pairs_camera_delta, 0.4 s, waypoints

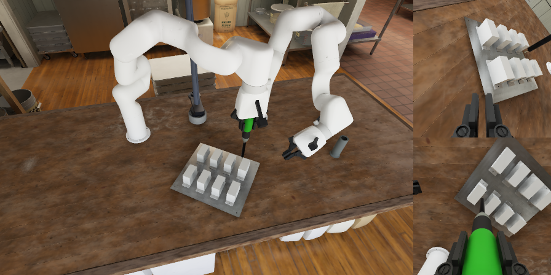R 147 -50 828, 0 71 71, -97 17 -17, 34. L 344 71 975, -80 58 14, -59 -81 -2, 8. Camera 1624, 0 -70 -71

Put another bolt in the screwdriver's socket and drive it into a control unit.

R: position x=-55 y=-38 z=+36 rotation rx=+0.2 ry=-14.1 rz=-14.0 grip=-34 | L: position x=+53 y=-31 z=+23 rotation rx=+22.0 ry=-13.7 rz=-12.4 grip=+1
